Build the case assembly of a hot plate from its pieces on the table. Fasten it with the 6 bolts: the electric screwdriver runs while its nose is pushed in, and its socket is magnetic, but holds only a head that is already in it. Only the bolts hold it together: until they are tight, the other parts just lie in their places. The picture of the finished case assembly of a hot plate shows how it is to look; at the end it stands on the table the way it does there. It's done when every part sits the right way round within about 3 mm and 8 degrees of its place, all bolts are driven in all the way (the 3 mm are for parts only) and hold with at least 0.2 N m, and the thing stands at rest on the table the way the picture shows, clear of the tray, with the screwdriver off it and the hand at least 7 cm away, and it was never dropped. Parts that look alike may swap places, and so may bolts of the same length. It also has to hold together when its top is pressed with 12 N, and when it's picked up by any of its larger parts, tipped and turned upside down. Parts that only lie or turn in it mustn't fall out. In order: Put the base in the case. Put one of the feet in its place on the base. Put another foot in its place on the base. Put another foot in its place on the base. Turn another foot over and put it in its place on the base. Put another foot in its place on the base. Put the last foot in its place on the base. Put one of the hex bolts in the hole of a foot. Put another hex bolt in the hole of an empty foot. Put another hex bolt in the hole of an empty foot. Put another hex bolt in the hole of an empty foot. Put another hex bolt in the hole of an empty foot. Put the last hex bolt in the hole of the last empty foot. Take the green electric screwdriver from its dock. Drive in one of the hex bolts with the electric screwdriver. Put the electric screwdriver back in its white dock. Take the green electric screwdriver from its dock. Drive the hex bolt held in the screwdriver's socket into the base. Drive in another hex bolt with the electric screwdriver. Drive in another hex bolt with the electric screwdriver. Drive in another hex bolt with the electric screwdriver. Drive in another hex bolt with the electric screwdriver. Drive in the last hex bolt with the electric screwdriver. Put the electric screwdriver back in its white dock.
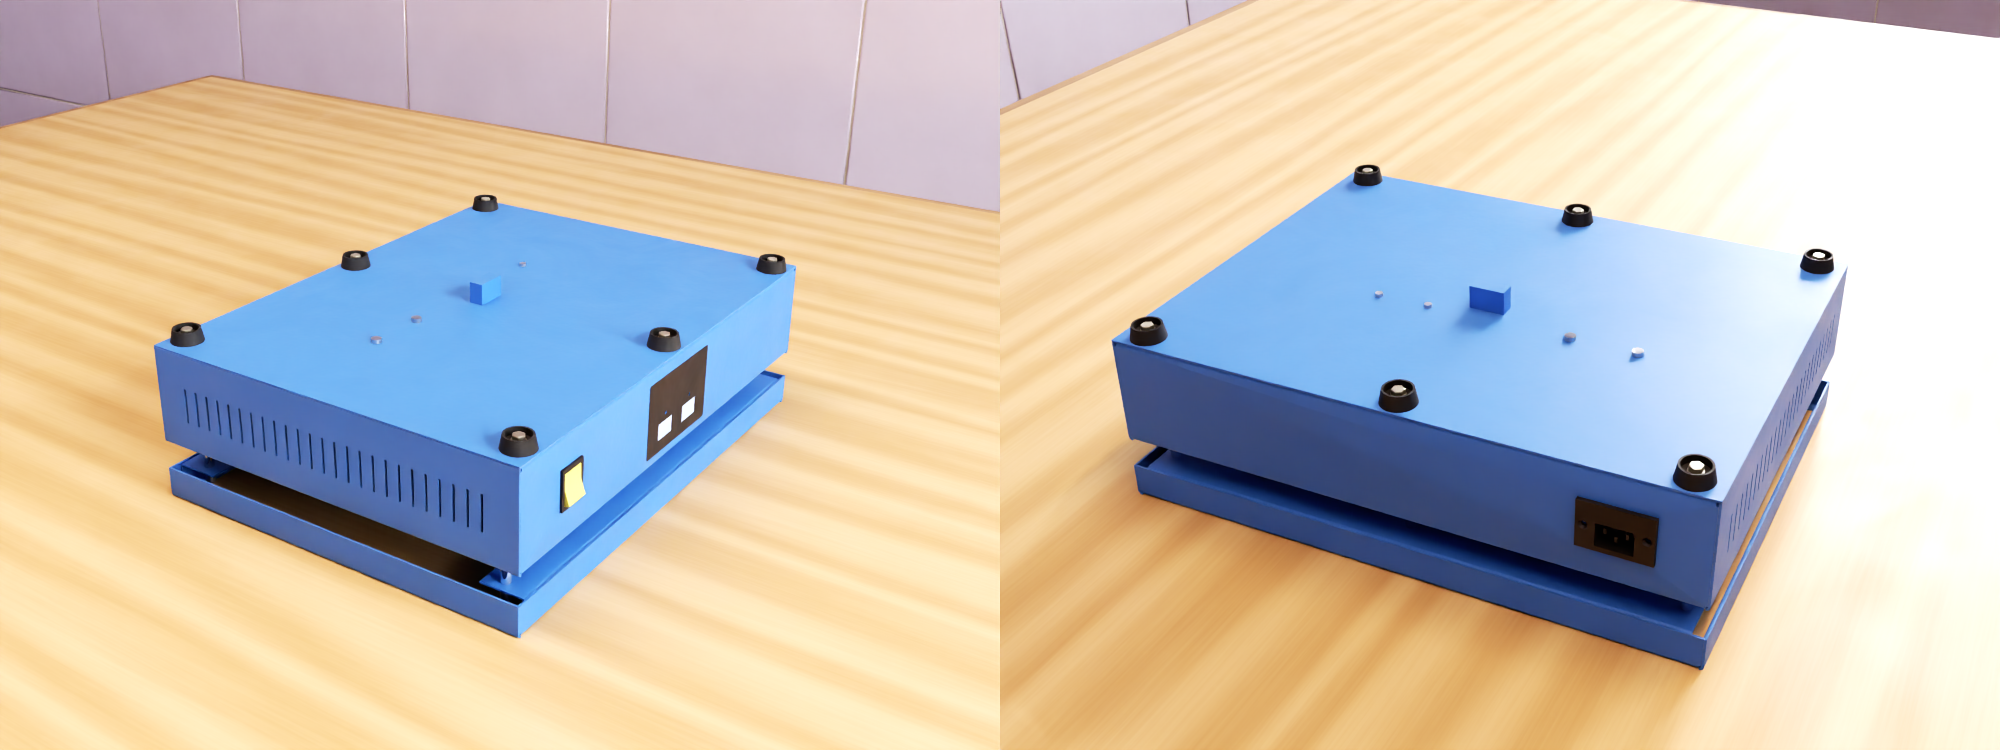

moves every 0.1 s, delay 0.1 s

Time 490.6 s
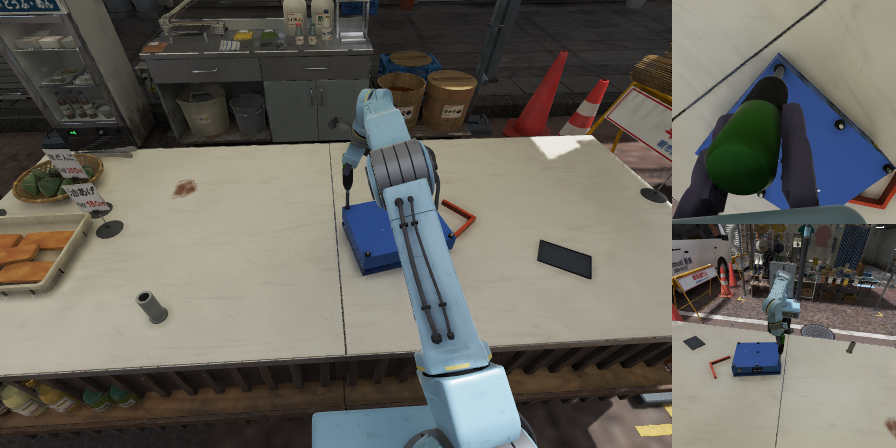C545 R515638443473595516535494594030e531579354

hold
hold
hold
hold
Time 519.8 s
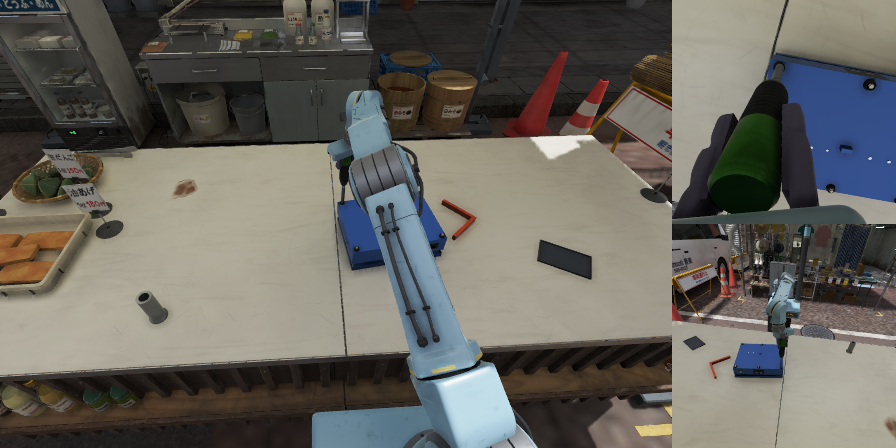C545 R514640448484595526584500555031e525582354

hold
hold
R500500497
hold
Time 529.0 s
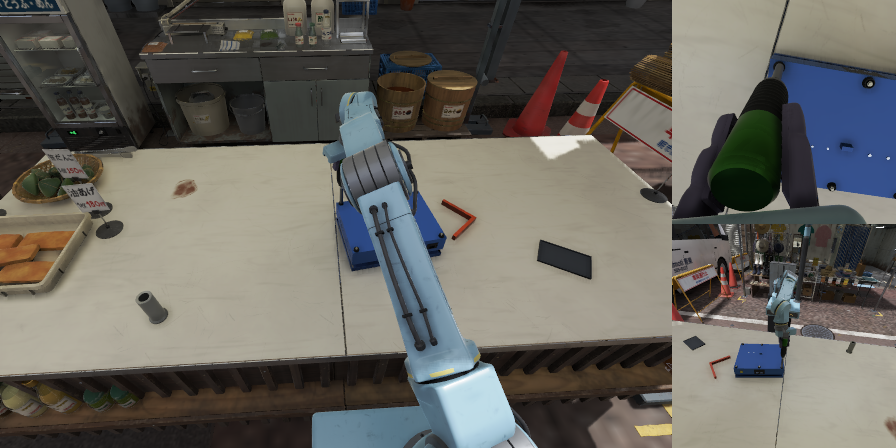C545 R512639447487595528584496555030e521579352

hold
hold
hold
hold
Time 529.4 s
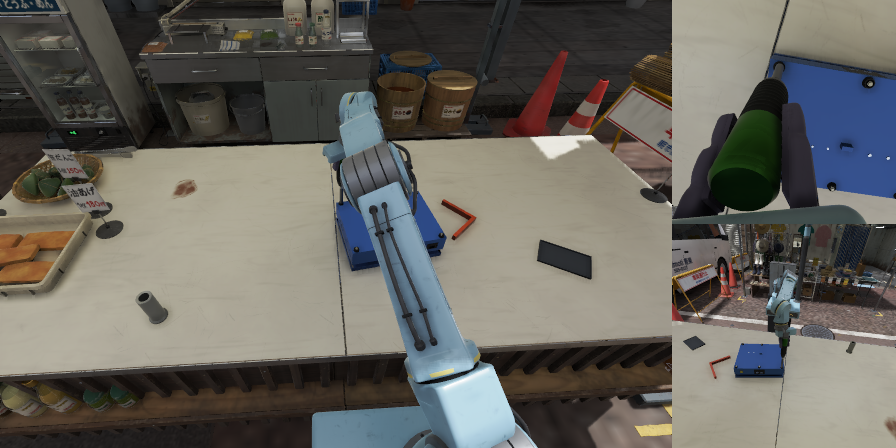C545 R512639447487595528583496555030e521579352

hold
hold
hold
hold
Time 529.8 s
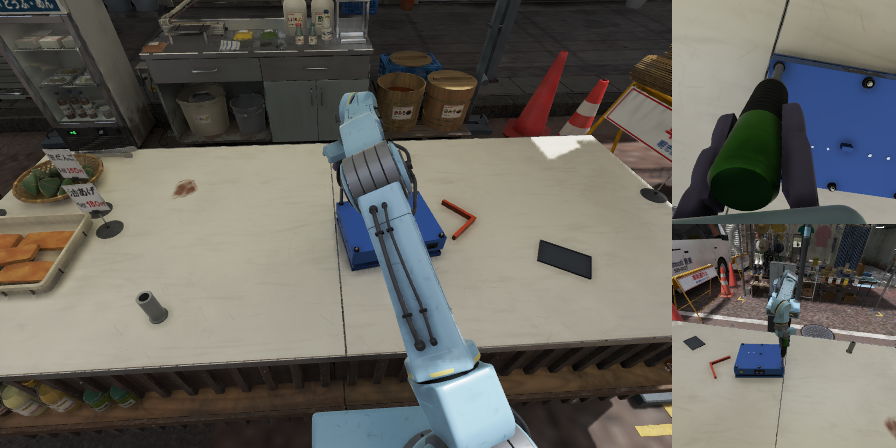C545 R512639447486595528584496555030e521579352

R501500500501500499500
R499500498503500498500
R499500497504500497500
hold
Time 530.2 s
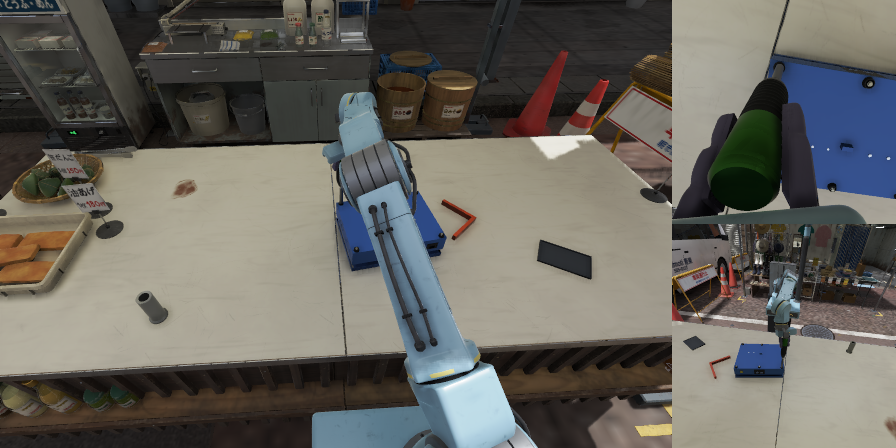C545 R511639446487595530583494555030e519576350

hold
hold
hold
hold
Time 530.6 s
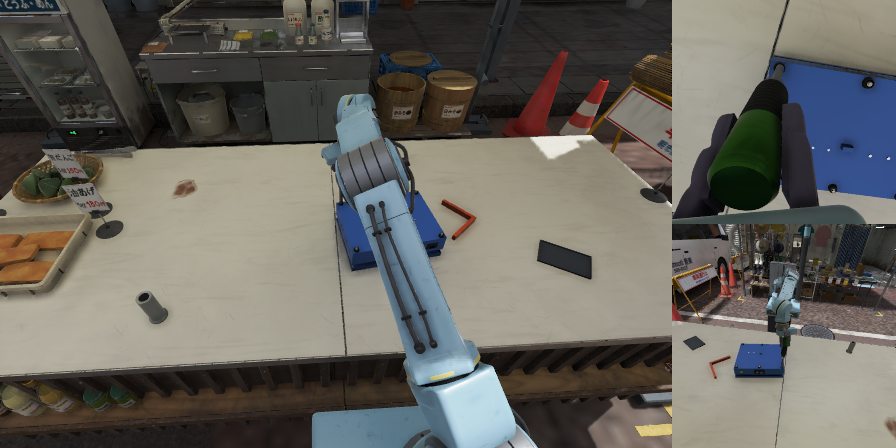C545 R511639446487594531583493555030e519576350

hold
R501500500502500498500
hold
R501500501
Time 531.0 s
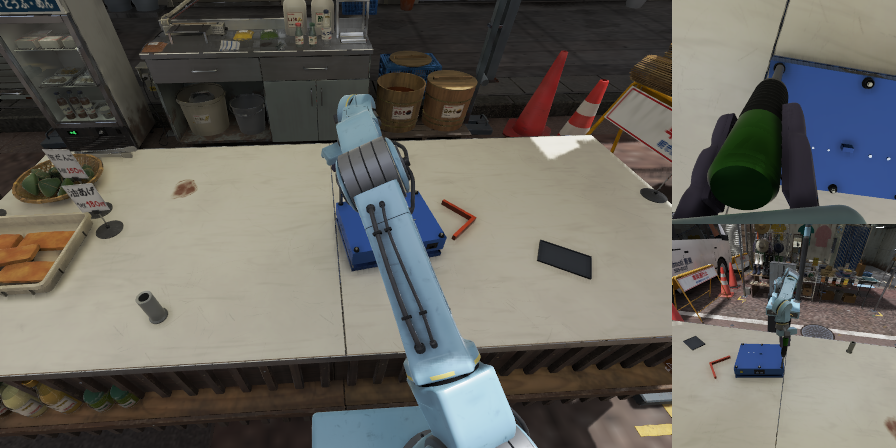C545 R511639446488594531583493555030e519576350

hold
hold
hold
hold
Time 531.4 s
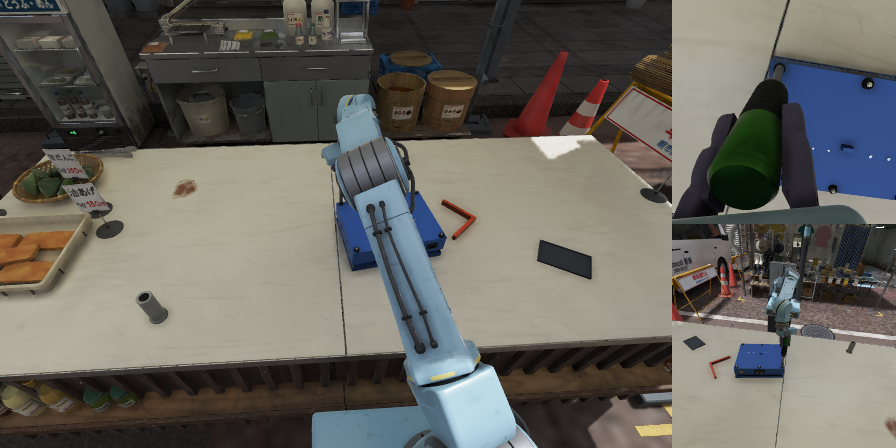C545 R511639446488594531583493555030e519576350

hold
hold
hold
hold
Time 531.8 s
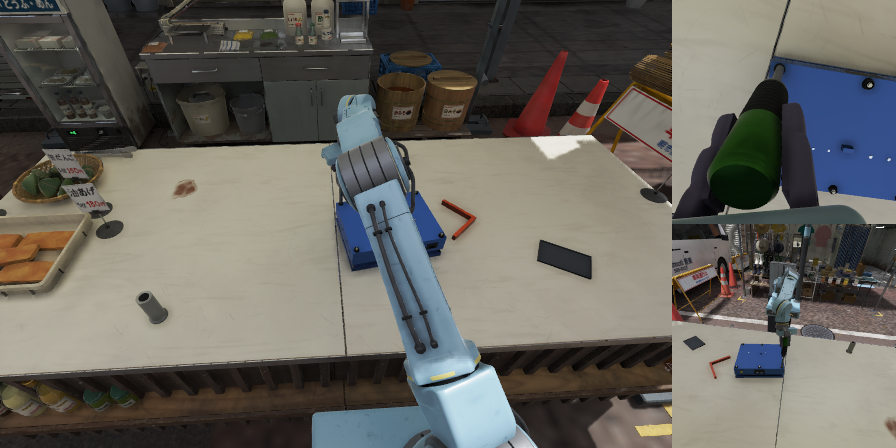C545 R511639446487594531583493555030e520576350

hold
hold
R501500501500500499500
hold
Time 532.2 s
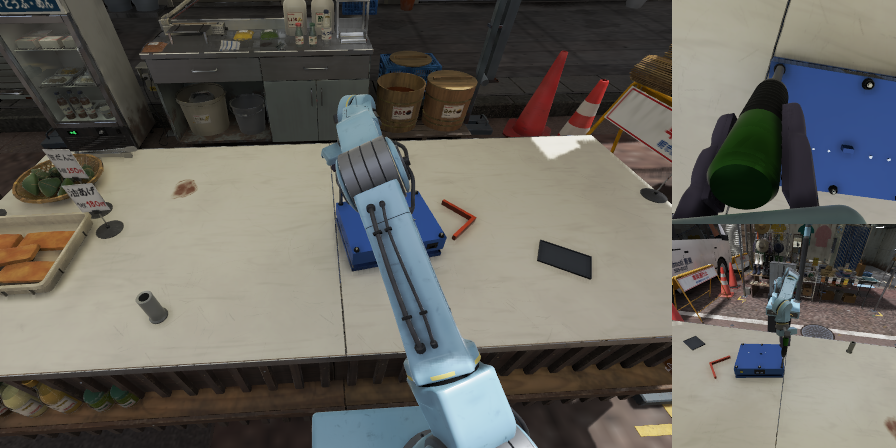C545 R511639446487594531583493555030e520576350

hold
hold
hold
hold
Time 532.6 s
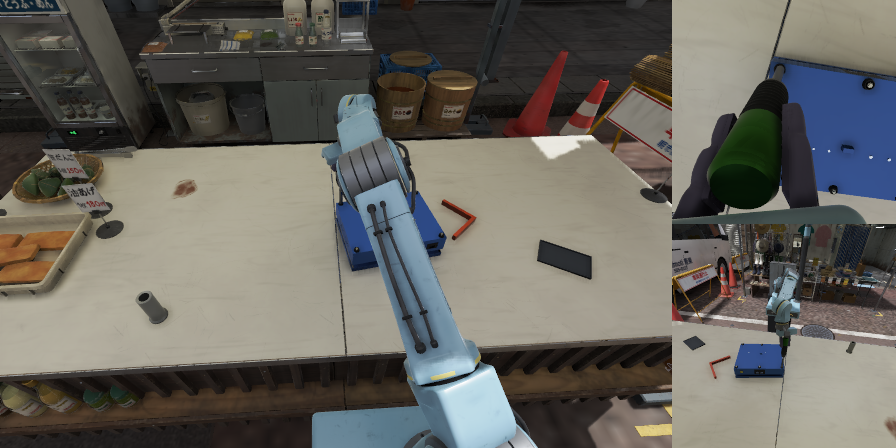C545 R511639446487594531583493555030e520576350

hold
hold
hold
hold
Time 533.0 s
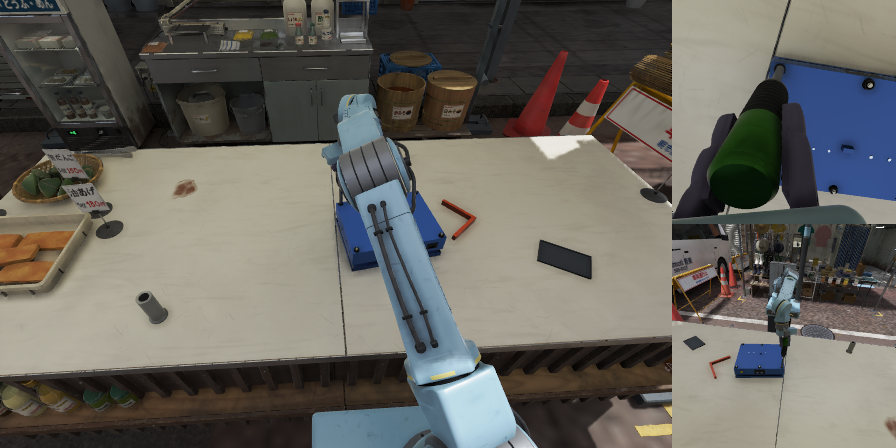C545 R511639446487594531583494555030e520576350

hold
R501500500
hold
hold
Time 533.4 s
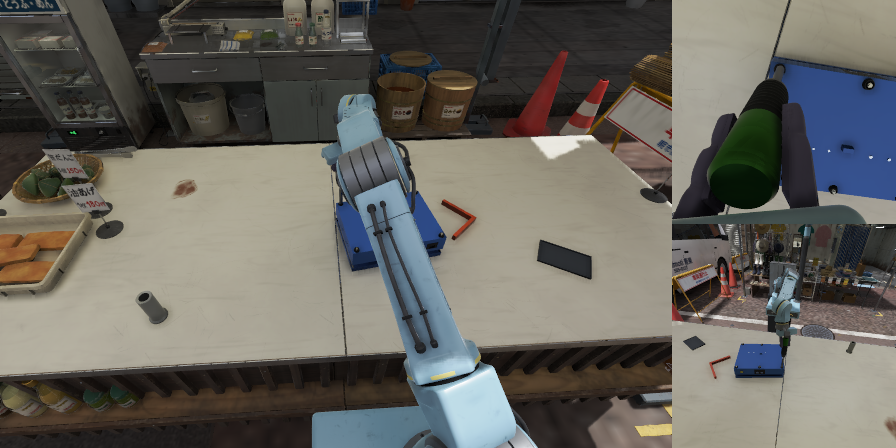C545 R511639446487594531583494555030e520576350

hold
hold
hold
hold
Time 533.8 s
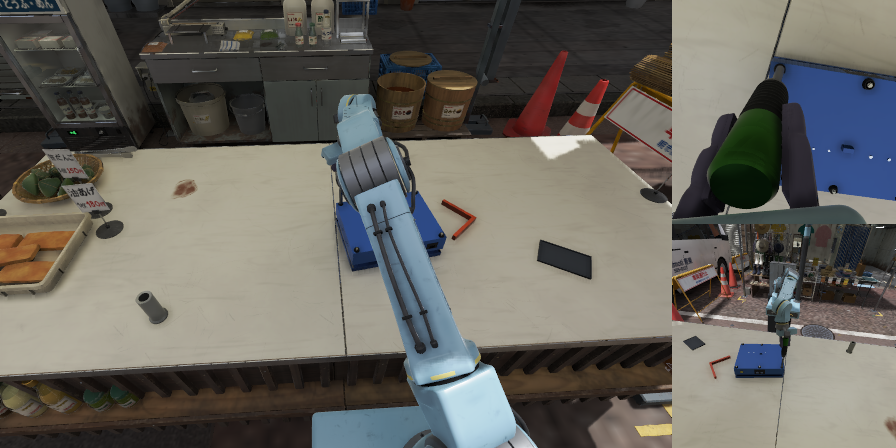C545 R511639446487594531583494555030e520576350

hold
hold
hold
hold
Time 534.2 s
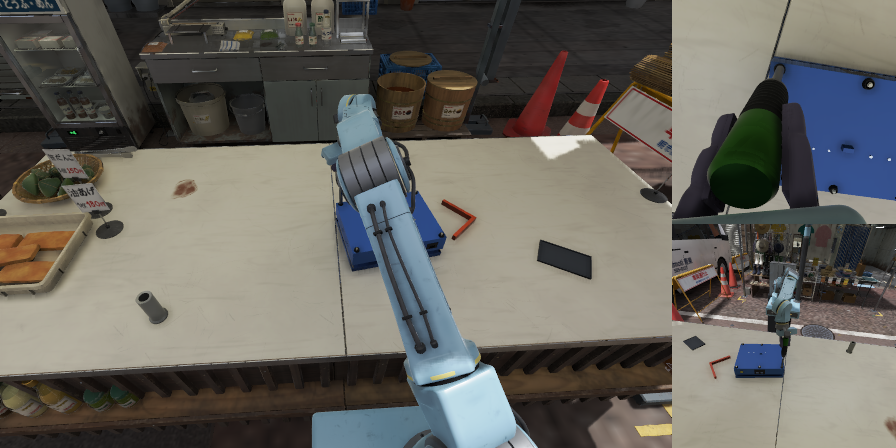C545 R511639446487594531583494555030e520576350

hold
hold
hold
hold
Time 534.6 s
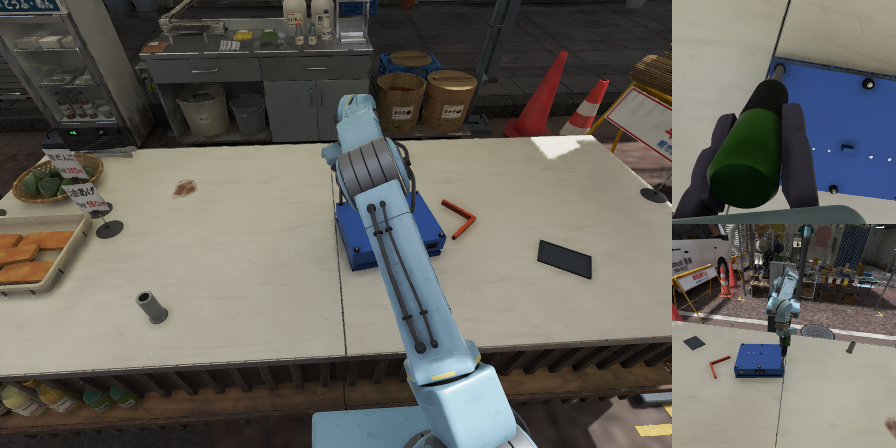C545 R511639446487594531583494555030e520576350

hold
hold
hold
hold
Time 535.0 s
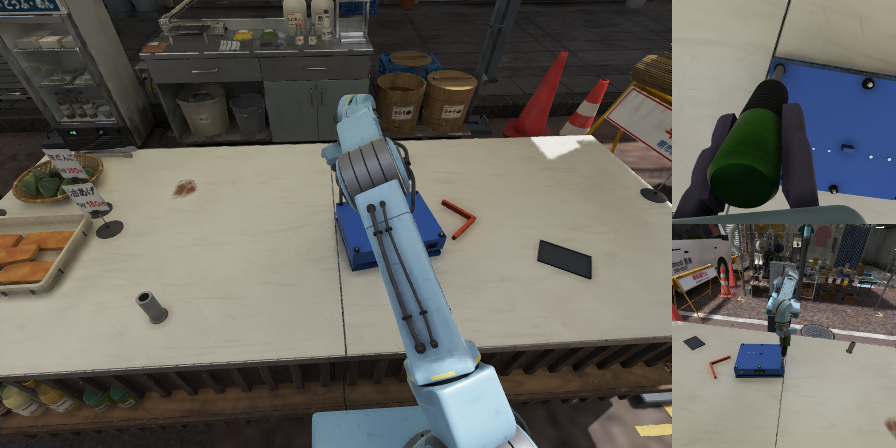C545 R511639446487594531583493555030e520576350

hold
hold
hold
hold
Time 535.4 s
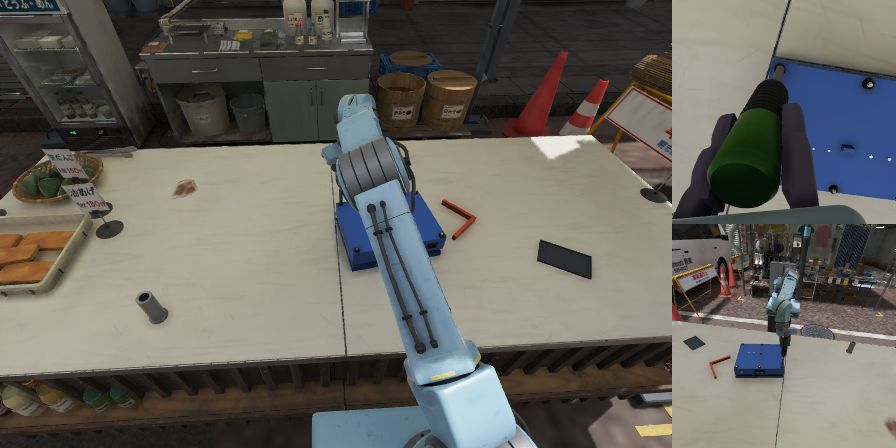C545 R511639446487594531583494555030e520576350

hold
hold
hold
hold
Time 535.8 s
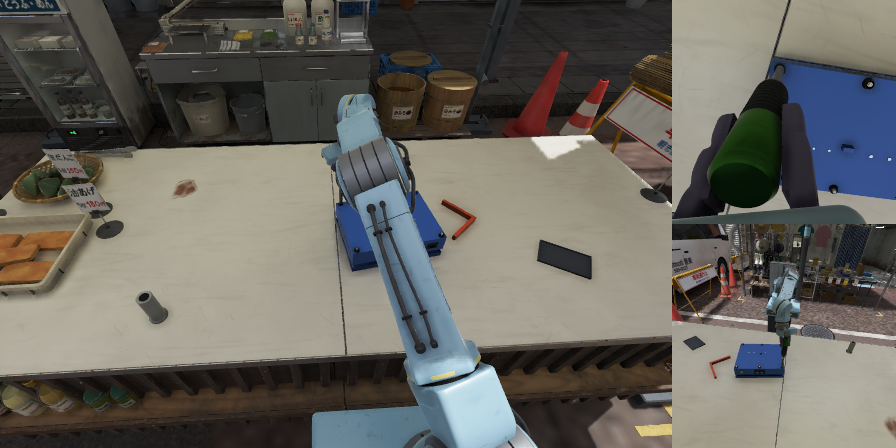C545 R511639446487594531583493555030e520576350

hold
hold
hold
hold
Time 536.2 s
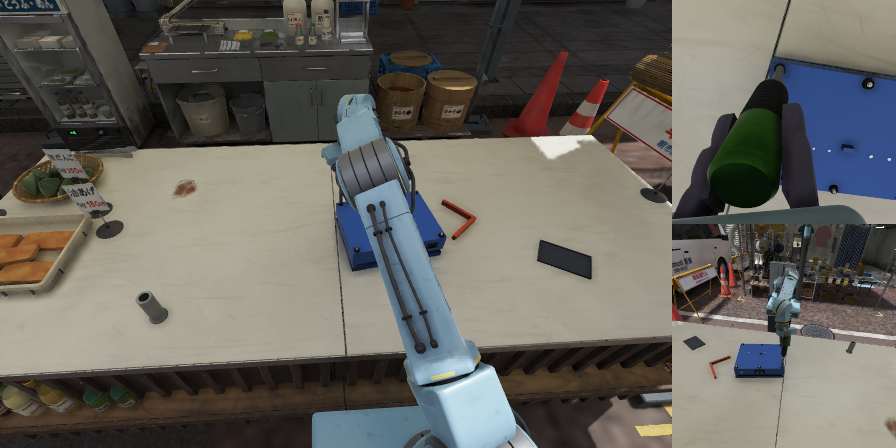C545 R511639446487594531583494555030e520576350

hold
hold
hold
hold
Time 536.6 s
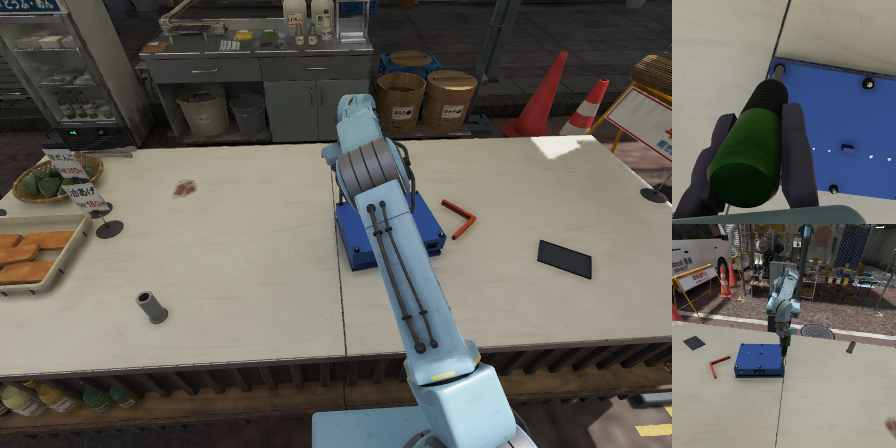C545 R511639446487594531583494555030e520576350

hold
hold
hold
hold
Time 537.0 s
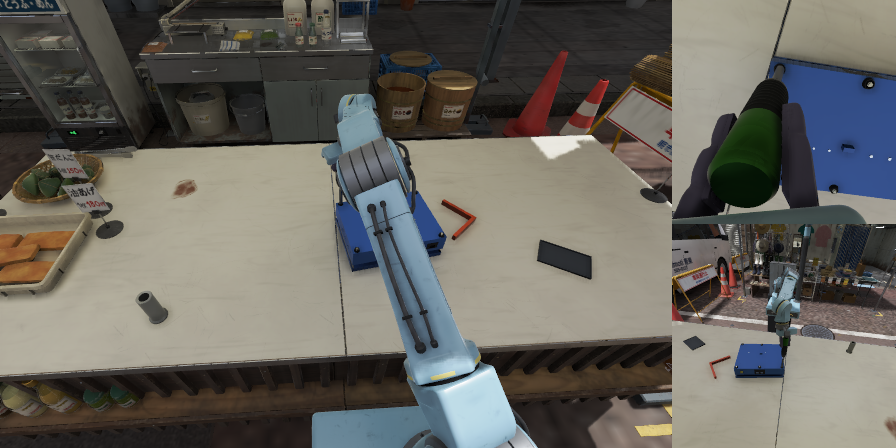C545 R511639446487594531583494555030e520576350

hold
hold
hold
hold
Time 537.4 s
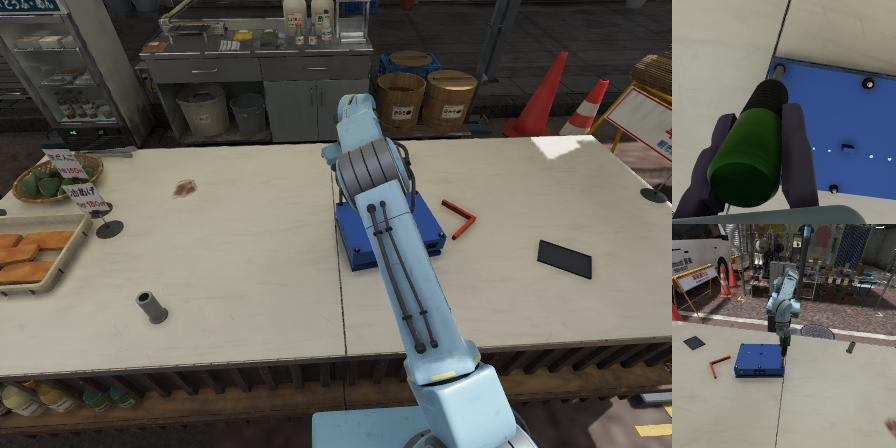C545 R511639446487594531583494555030e520576350

hold
hold
hold
hold
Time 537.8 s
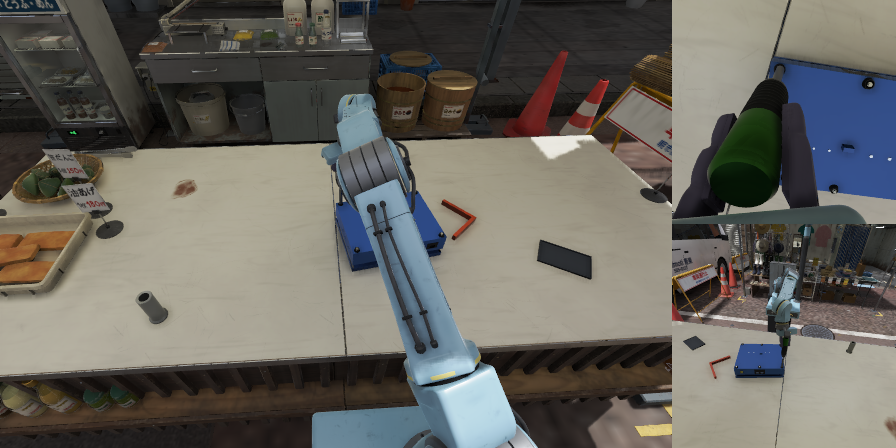C545 R511639446487594531583494555030e520576350

hold
hold
hold
hold
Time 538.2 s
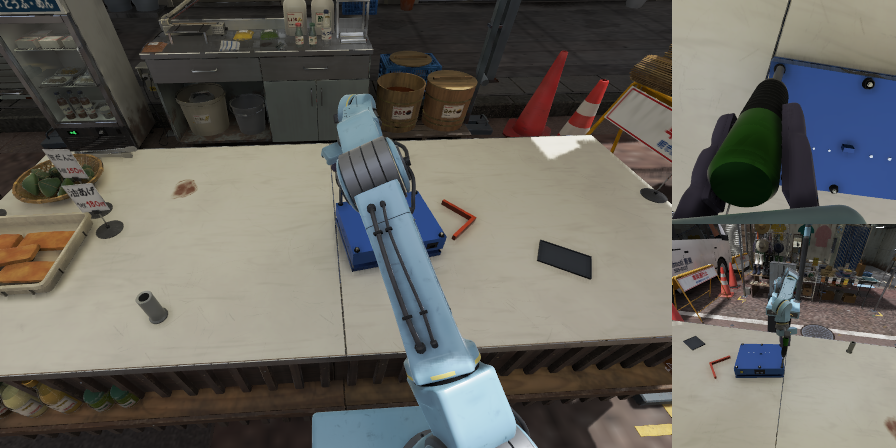C545 R511639446487594531583494555030e520576350

hold
hold
hold
hold
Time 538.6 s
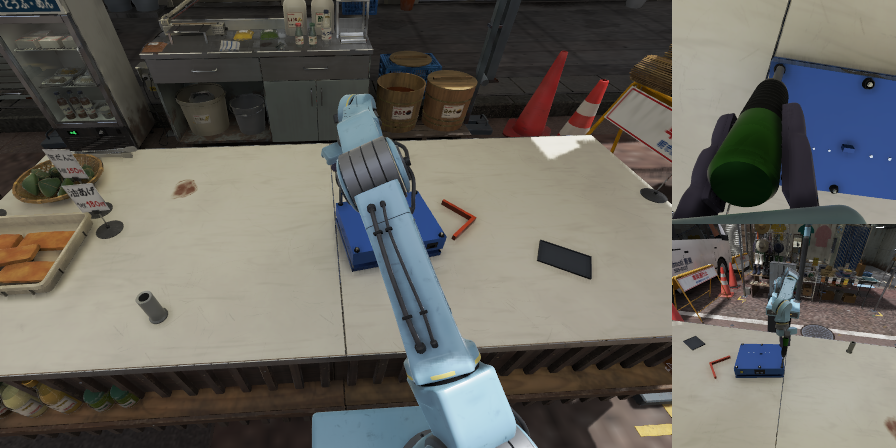C545 R511639446487594531583493555030e520576350

hold
hold
hold
hold
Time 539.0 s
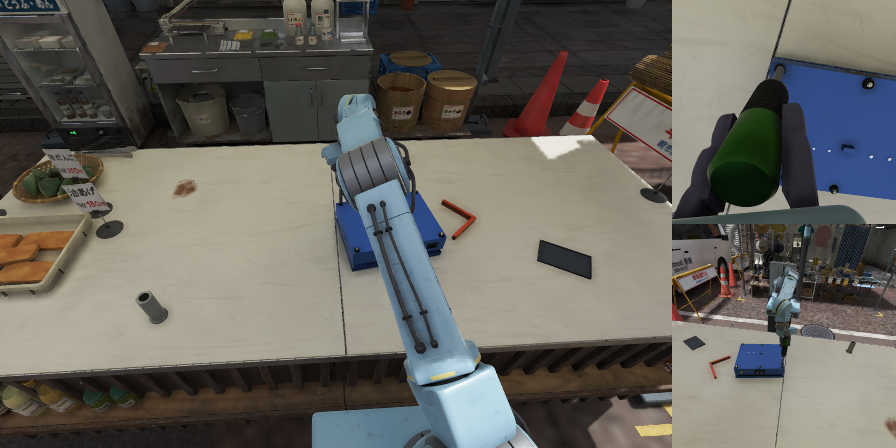C545 R511639446487594531583493555030e520576350

hold
hold
hold
hold
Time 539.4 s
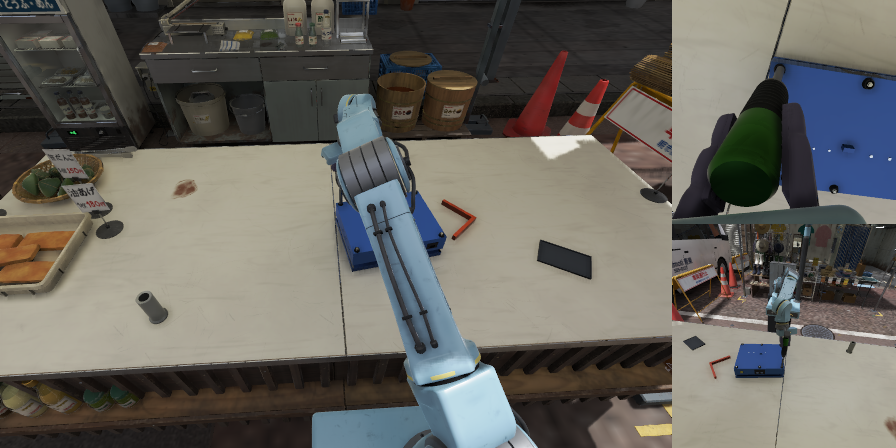C545 R511639446487594531583493555030e520576350

hold
hold
hold
hold
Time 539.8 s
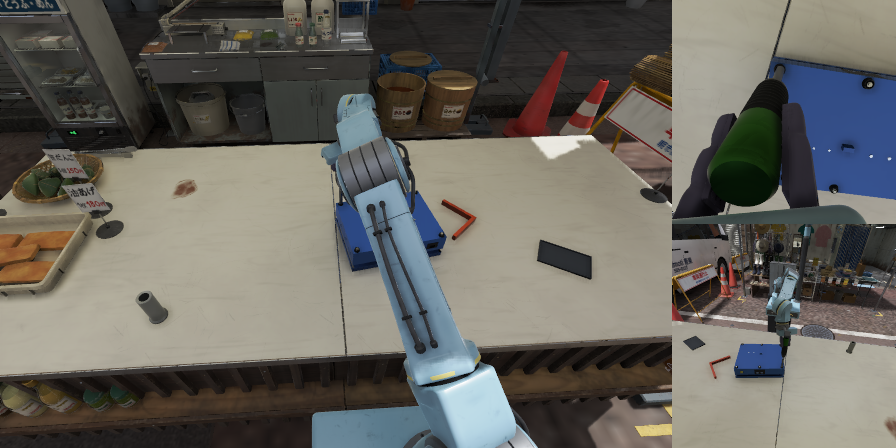C545 R511639446487594531583493555030e520576350

hold
hold
hold
R501501500501500498500
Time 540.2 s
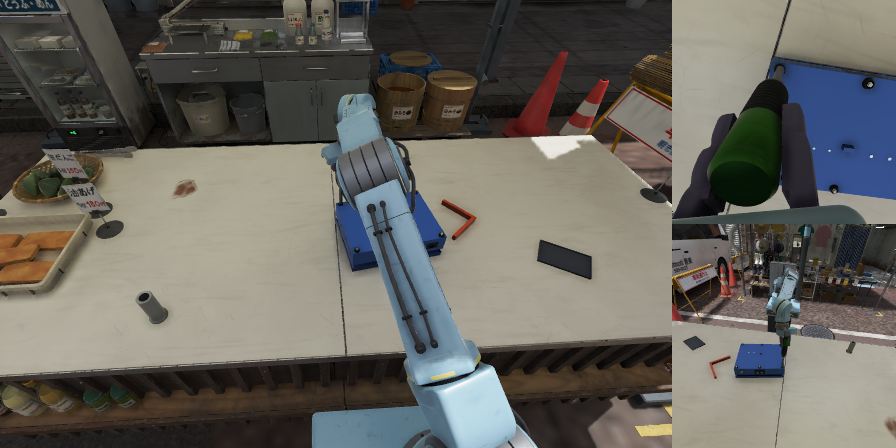C545 R511639446487594531583494555030e520576350

R501501499503500498500
R502501497504500499500
R502501496505500499500
R501502495506500498500
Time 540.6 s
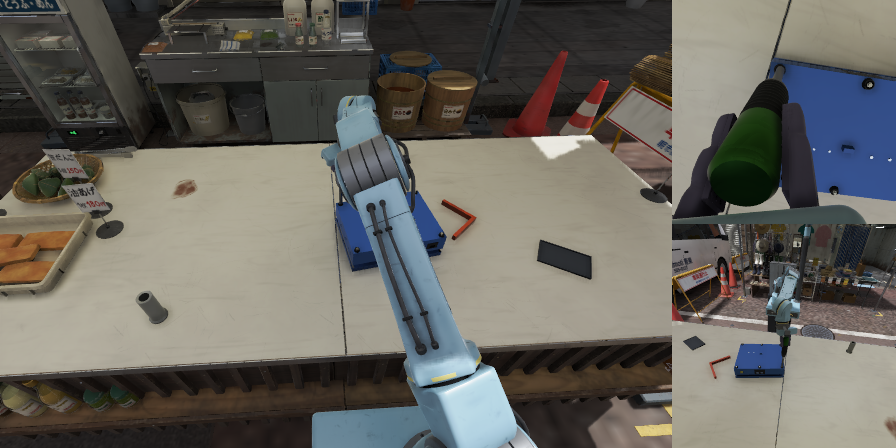C545 R511639445486593534583492555030e519572348

R501502493508500498500
R502503492509500498500
R502502491509500498500
R502502491508500498500
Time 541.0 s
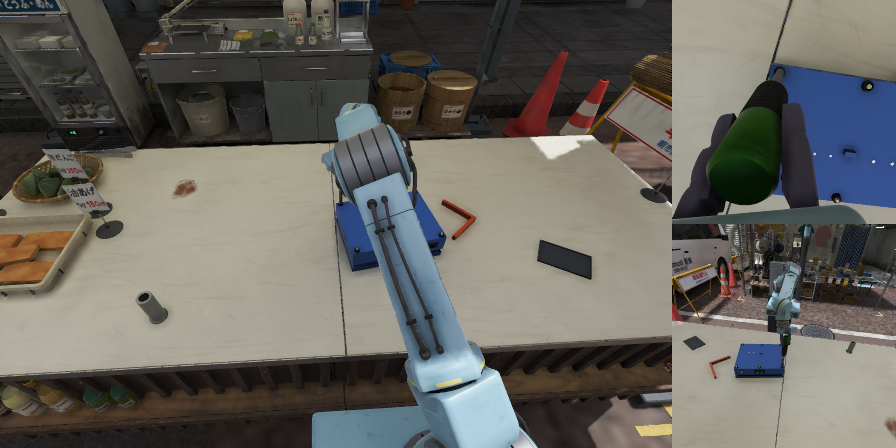C545 R511639442486589543583487554031e518565343

R502503491507500498500
R502503492505499497500
hold
hold
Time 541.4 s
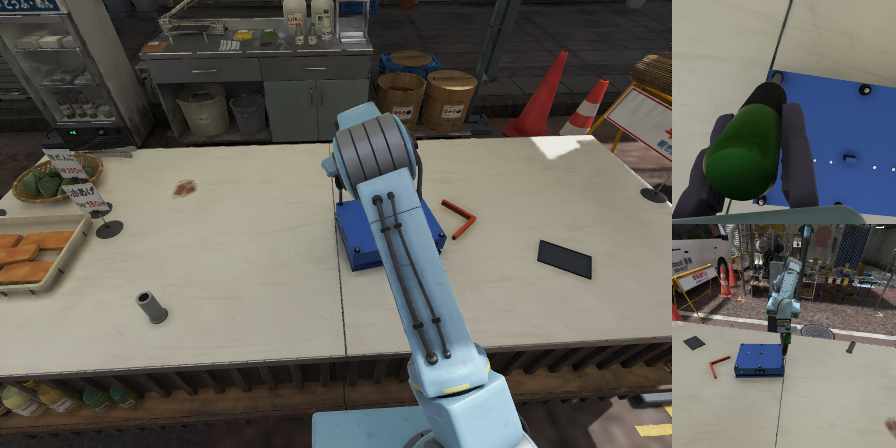C545 R511640440486586550583483553031e518561340

hold
R504502500
hold
hold
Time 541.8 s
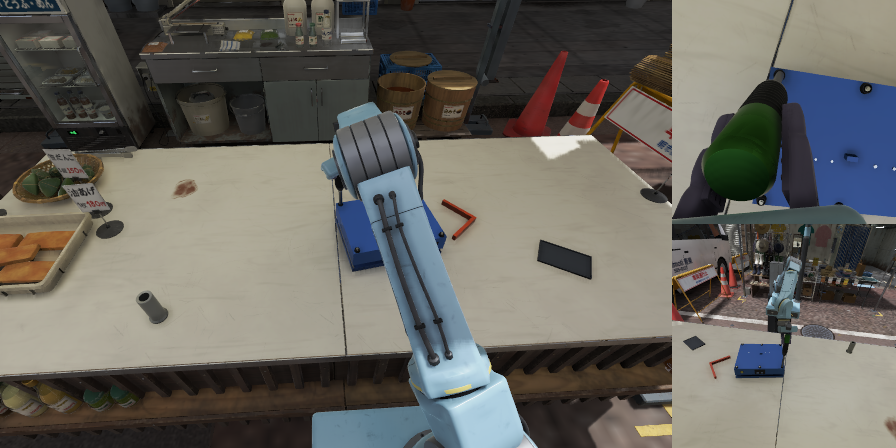C545 R510640439485585550583483553031e518561341

hold
R503501501
hold
hold
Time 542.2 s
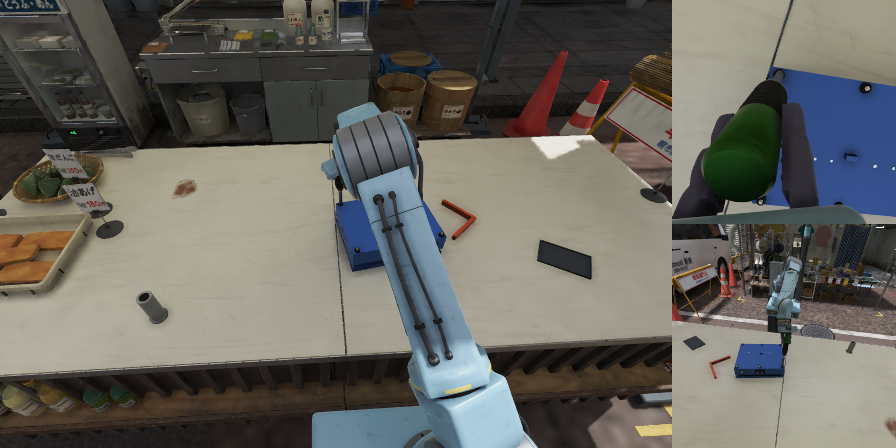C545 R511640439486586549583483553031e518561340

hold
hold
R502501501501501498500
hold
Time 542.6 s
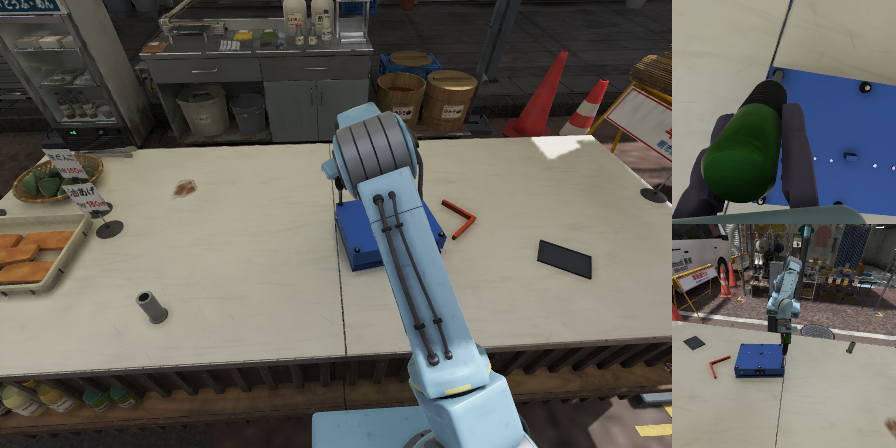C545 R511640439486586549583483553031e518561340

hold
hold
hold
hold
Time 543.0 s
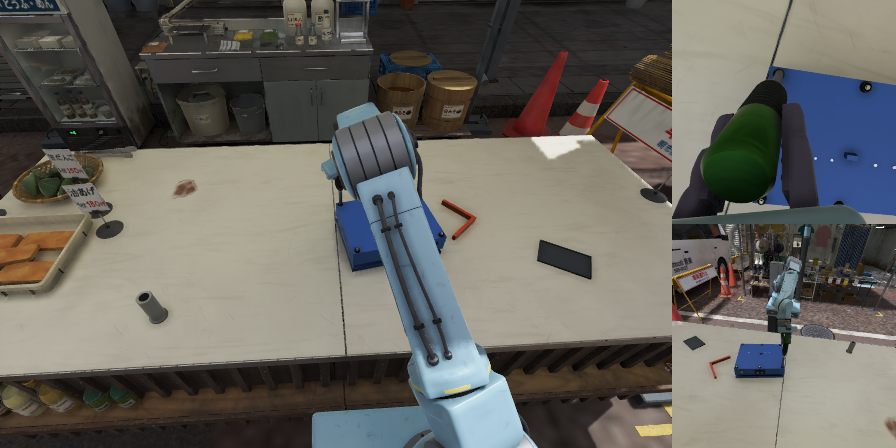C545 R511640439486586550583483553031e518561340

hold
hold
hold
hold
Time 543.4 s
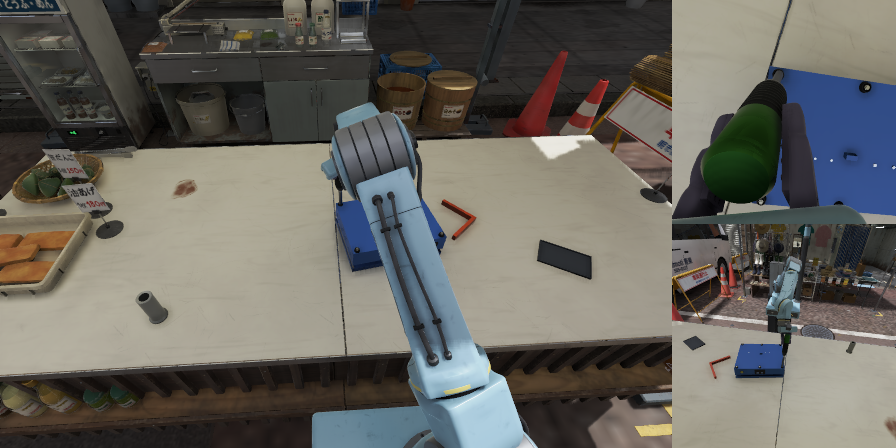C545 R511640439486586550583483553031e518561340

hold
hold
hold
hold
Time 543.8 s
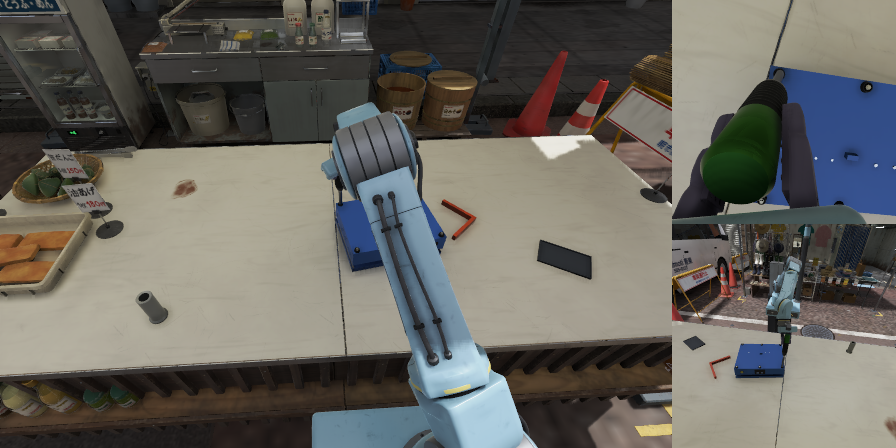C545 R511640439486586549583483553031e518561341

hold
hold
hold
hold
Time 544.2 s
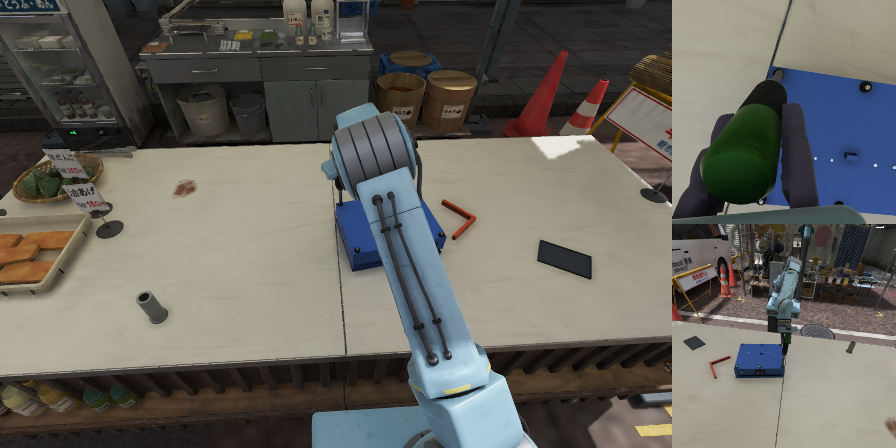C545 R511640439486586550583483553031e518561340

hold
hold
hold
R502500501
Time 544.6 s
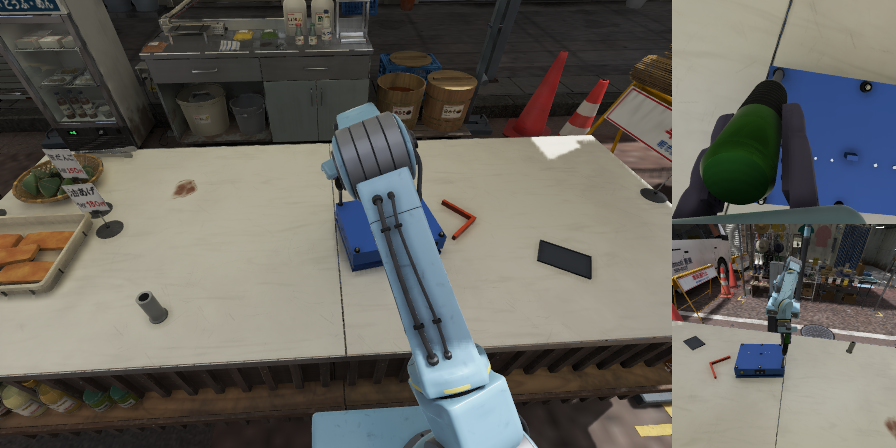C545 R511640439486586549583483553031e518561341

hold
hold
hold
hold
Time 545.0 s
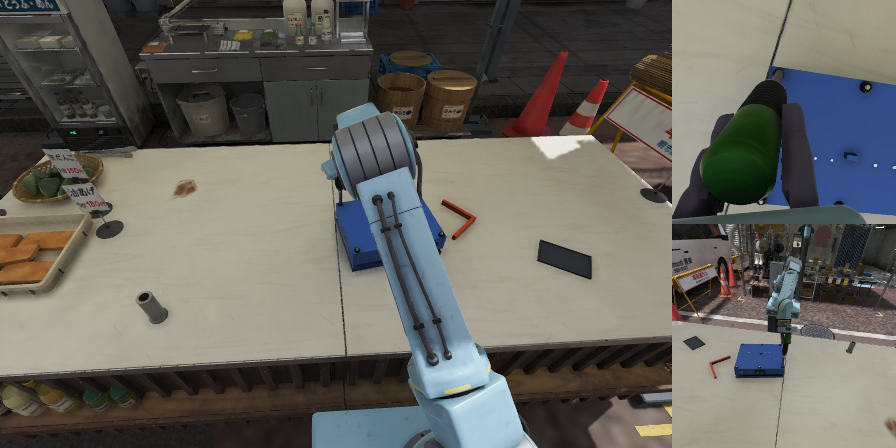C545 R511640439486586549583483553031e518561340

hold
hold
hold
hold
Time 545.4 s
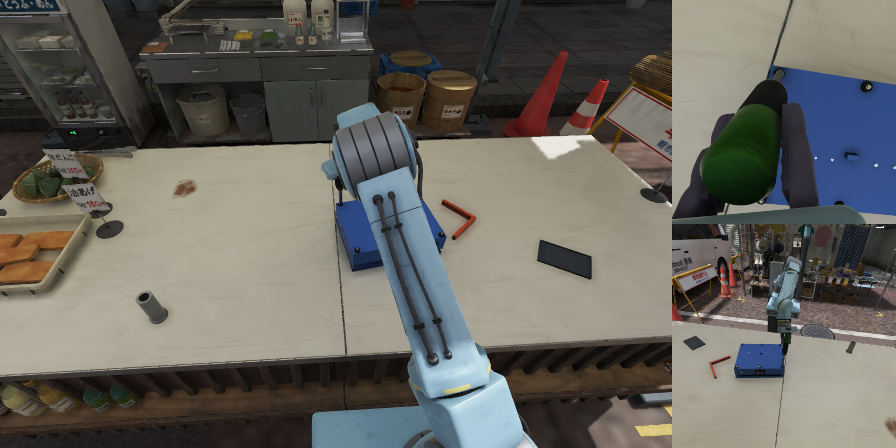C545 R511640439486586549583483553030e518561341

hold
hold
hold
hold
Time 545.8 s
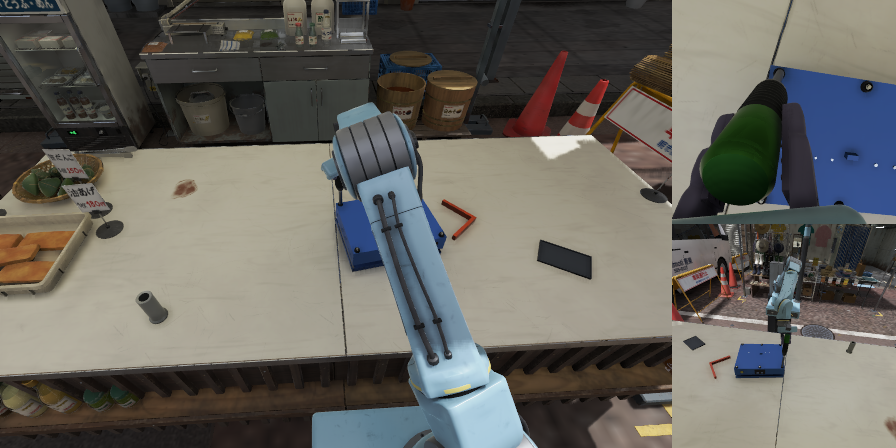C545 R511640439486586549583483553031e518561341

hold
hold
hold
hold
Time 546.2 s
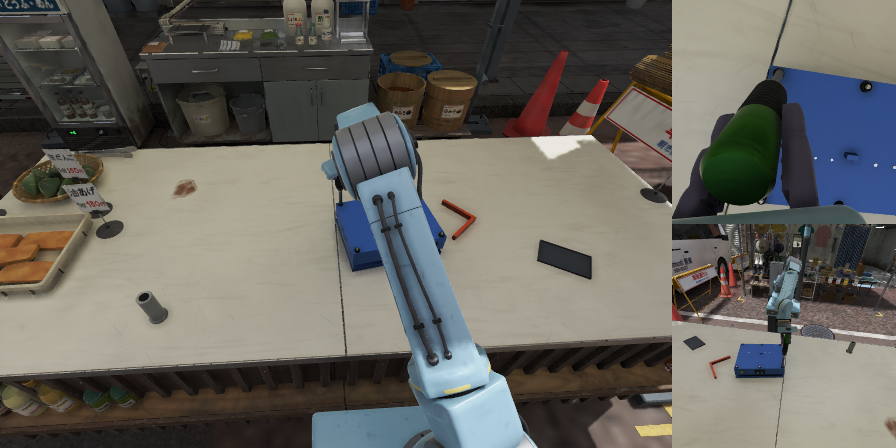C545 R511640439486586549583483553031e518561341

hold
hold
hold
hold
